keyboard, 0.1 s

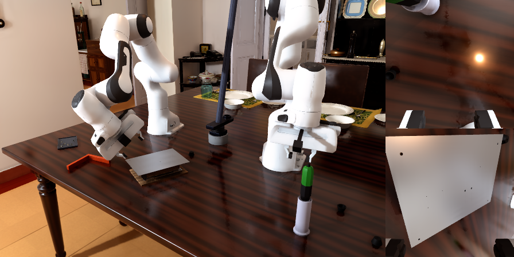R -249 492 1144, 55 79 29, 69 -62 38, 80. L 324 435 905, -5 100 -3, -90 -3 43, 44. Camera 632, -1 35 94, 100 2 0

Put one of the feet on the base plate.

L> d18 f13 s3 q2
